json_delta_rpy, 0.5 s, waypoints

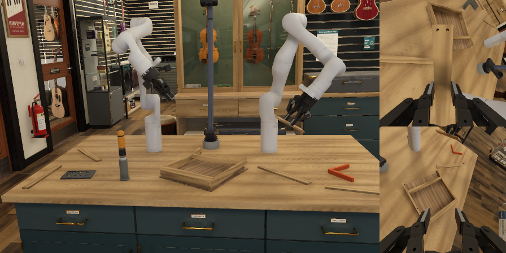R 447 -145 383, -1 63 -77, 86 40 32, 48. L 311 409 239, 0 -63 -78, -67 -58 47, 31. Camera 2002 176 633, -96 -14 -24, -14 99 -4

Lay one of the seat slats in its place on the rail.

{"right": {"position": {"x": 23.7, "y": 18.9, "z": -6.1}, "rotation": {"roll": 10.9, "pitch": 14.7, "yaw": -12.1}}, "left": {"position": {"x": 49.1, "y": -107.7, "z": 40.5}, "rotation": {"roll": -15.6, "pitch": -0.9, "yaw": -0.4}, "grip": 0.25}}
